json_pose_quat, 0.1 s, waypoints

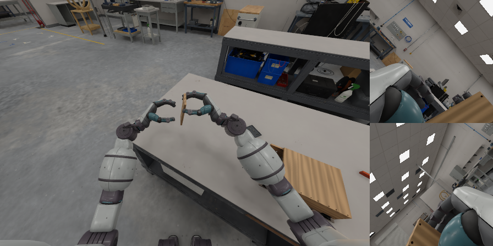R 631 -7 309, -1 100 1, 97 0 26, 56, tips 22 19 153, 30 95 155, 6 96 155. L 648 70 241, 1 -100 -2, -97 -1 -26, 71, tips 21 -12 153, 30 -104 155, 6 -104 154. Base. Head 0 50. Camera 179 0 705, 64 0 -77, 0 -100 0
{"right": {"position": [0.631, -0.007, 0.309], "rotation": [0.434, -0.428, -0.560, -0.561], "gripper": 0.056, "thumb": [0.022, 0.019, 0.153], "index": [0.030, 0.095, 0.155], "middle": [0.006, 0.096, 0.155]}, "left": {"position": [0.648, 0.070, 0.241], "rotation": [0.423, 0.437, -0.564, 0.559], "gripper": 0.071, "thumb": [0.021, -0.012, 0.153], "index": [0.030, -0.104, 0.155], "middle": [0.006, -0.104, 0.154]}, "base": [0.000, 0.000, 0.000], "head": [-0.001, 0.874]}

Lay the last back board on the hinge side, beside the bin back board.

{"right": {"position": [0.631, -0.007, 0.310], "gripper": 0.042, "thumb": [0.022, 0.035, 0.151], "index": [0.030, 0.084, 0.154], "middle": [0.006, 0.090, 0.154]}, "left": {"position": [0.648, 0.037, 0.240], "rotation": [0.395, 0.464, -0.575, 0.546], "middle": [0.006, -0.103, 0.154]}, "head": [-0.007, 0.868]}
